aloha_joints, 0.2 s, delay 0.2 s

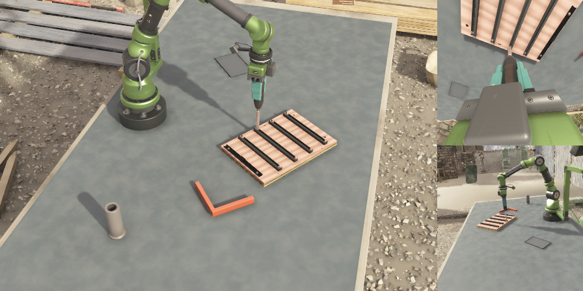R joints -28 20 -34 98 -9 78 -28, 409 4 176, -2 1 -100, -7 -100 -1, 30. Camera 716 -1380 1203, -23 71 -66, 96 29 -2
[-0.488, 0.356, -0.598, 1.712, -0.161, 1.360, -0.493, 0.32]

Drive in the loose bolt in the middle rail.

[-0.487, 0.366, -0.595, 1.717, -0.152, 1.345, -0.488, 0.00]
